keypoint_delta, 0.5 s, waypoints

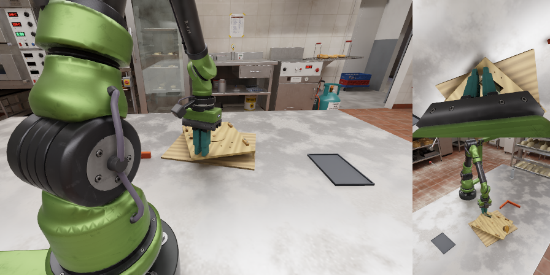R -16 264 479, -3 100 -4, -90 -1 44, 12. Camera 314, -1 43 90, 100 1 0

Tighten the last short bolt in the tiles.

R502500499507500509501500487
